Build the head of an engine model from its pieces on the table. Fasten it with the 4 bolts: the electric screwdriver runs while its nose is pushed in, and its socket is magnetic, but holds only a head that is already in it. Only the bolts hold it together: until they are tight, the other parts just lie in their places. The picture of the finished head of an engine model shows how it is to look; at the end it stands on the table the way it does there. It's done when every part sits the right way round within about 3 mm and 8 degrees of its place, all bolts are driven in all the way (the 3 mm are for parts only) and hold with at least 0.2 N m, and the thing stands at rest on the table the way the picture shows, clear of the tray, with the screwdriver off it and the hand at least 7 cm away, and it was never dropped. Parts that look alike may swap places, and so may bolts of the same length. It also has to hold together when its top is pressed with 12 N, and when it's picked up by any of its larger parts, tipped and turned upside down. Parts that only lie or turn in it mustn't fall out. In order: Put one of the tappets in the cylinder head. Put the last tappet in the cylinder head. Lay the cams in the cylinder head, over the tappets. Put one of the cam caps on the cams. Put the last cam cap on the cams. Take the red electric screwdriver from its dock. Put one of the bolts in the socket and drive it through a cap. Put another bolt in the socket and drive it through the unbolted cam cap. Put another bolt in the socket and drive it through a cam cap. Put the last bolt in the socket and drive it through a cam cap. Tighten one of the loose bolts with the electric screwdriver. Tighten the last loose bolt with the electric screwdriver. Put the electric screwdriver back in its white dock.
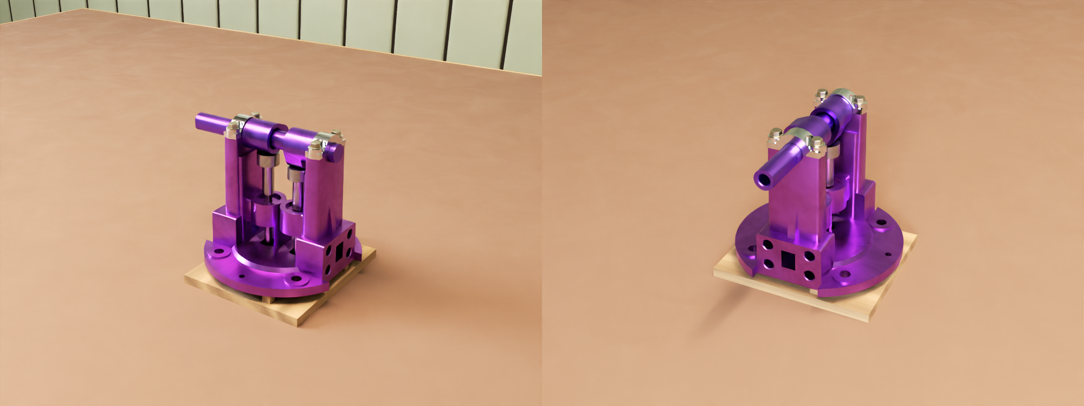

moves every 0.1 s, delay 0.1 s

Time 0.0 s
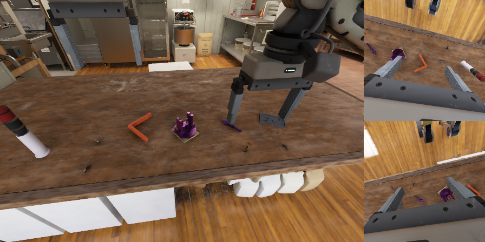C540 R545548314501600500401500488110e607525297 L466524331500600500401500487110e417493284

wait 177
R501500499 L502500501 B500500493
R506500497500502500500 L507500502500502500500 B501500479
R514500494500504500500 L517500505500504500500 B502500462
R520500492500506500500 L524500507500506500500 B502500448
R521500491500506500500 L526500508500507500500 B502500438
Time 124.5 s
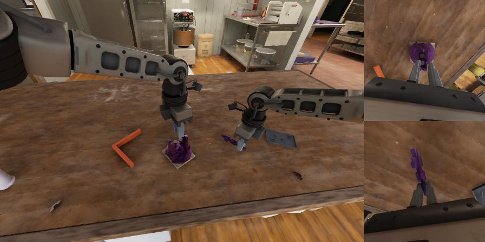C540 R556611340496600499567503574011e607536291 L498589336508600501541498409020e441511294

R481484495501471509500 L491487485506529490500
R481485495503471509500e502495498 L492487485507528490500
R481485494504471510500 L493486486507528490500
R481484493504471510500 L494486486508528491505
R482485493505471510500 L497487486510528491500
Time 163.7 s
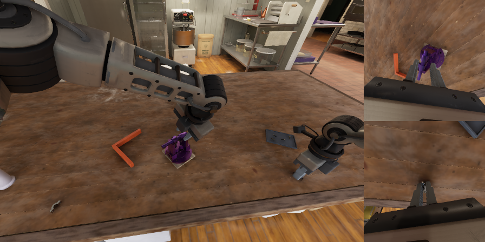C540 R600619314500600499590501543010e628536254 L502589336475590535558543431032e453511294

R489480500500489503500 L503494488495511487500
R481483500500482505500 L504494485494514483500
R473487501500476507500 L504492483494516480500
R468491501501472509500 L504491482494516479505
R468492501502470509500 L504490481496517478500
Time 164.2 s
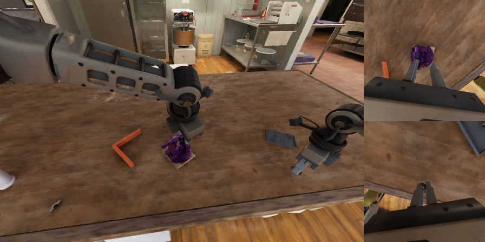C540 R593610315493600499577506564010e628535254 L503586330506596529550522416032e435511294

R468492500503470509500 L504490480498517478507
R467491500504470509500 L504489480498516478500
R466491500505470509500 L504488481499516477503
R467491499505471509500e497498511 L503489482501515477500
R467490499506471510500 L503492485502512480500
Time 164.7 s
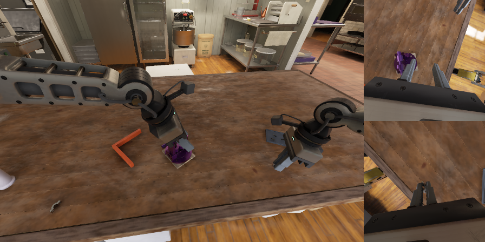C540 R575605315478597497529510595010e627536258 L505580319550585516527502404043e410521288

R466491500508471510500 L507498490502508486500
R467492501509472510500 L509504495501505492500
R468491502509472510500 L509507499
R468490501510472510500e495499514 L507507500
R468490500511473510500 L505506500
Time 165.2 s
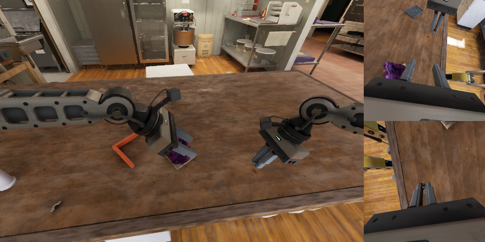C540 R557601316463593495476496597010e625537266 L509580316570571510514501401043e403532285

R468490500512473510500 L503503500
R468491500513473510500
R468491501514474510500
R468490501514475510500
R468491501515475510500e492501515
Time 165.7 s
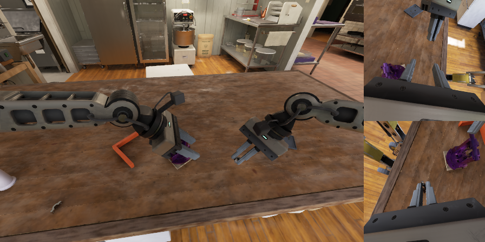C540 R540596316450586493436468570010e622538273 L510582315570571510514500401043e405532286

R469492501516475511500
R470491501516476511500
R471490500517477511500
R472490500517479510500
R475491500515482509500
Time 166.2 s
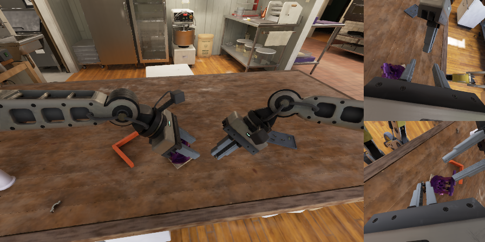C540 R523590316437577492423440524010e617540279 L510582315570571510513501401043e404532286

R480493501512487507500
R487495500508491504500
R492497499505494503500
R495498499503497502500
hold
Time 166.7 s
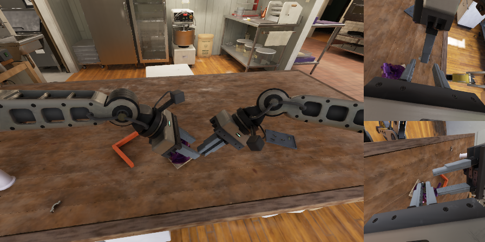C540 R514587316431572491429430493010e614542283 L510582315570571510513501401043e404532286

hold
R500500500500499500500
hold
R500500500500500500500
hold
R500500500
hold
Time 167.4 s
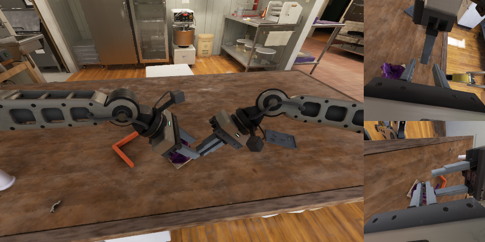C540 R513587315430571491429430492010e614542283 L510582315570571510513500401043e404532286

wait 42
L504504501
L508508503500500500503
L510510503500500500503
L509509502500500500494
L507507501
L504504501
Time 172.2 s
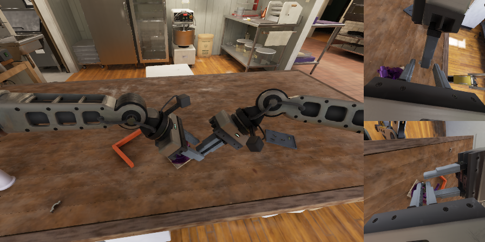C540 R513587315430571491429430492010e614542283 L514585316570571510513500401040e408534288

L502502500
hold
hold
L500500500500500500460
hold
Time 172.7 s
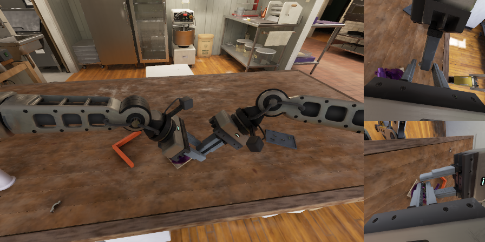C540 R513587315430571491429430492010e614542283 L515587316570571510513500401040e409535289

hold
hold
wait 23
R500500500500500500514
R500500500500500500512
hold
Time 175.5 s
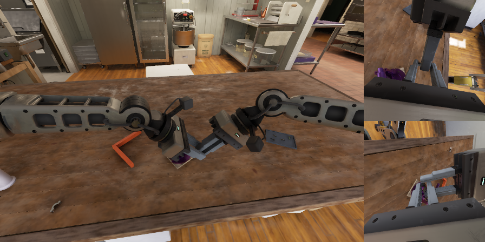C540 R513587315430571491429430492024e614542283 L515587316570571510513500401031e409535289

hold
R501499500 L499502499
R505494501 L494507498
R509490501 L489510499499499501500e493500496
R510488500 L486509502497497505500
